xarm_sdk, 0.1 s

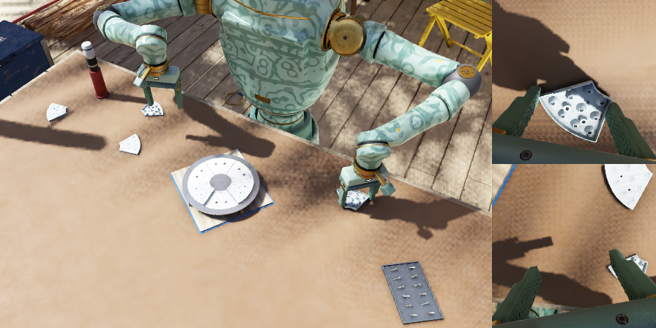R 432 -188 130, 0 4 -100, 33 -94 -4, 81. L 394 426 22, 0 0 -100, 70 -71 0, 77. Base. Camera 1171 527 976, -57 -34 -75, -50 86 0
right.set_servo_cartesian([432.1, -187.7, 130.0, -177.9, -0.6, 19.2])
right.set_gripper_position(629)
left.set_servo_cartesian([393.5, 426.4, 21.9, -179.9, -0.1, 44.5])
left.set_gripper_position(599)
base.move(0.0, 0.0, 0.0)

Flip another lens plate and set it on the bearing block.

right.set_servo_cartesian([432.8, -185.1, 156.5, -172.9, -2.7, 21.6])
left.set_servo_cartesian([394.1, 424.4, 48.4, -180.4, 0.0, 44.5])
left.set_gripper_position(554)
base.move(0.0, -0.1, 0.0)
